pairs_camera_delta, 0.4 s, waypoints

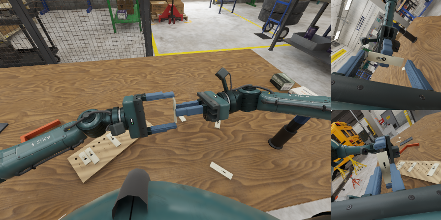R 37 0 407, -98 16 -10, -16 -42 89, 19. L 15 3 404, 98 -15 11, 9 89 44, 86. Base. Camera 484, 0 -69 -72

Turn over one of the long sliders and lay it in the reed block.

R: grip=-5 | L: position x=+0 y=+0 z=+0 grip=-18 | base forward=+0 left=+0 turn_left=+0.0
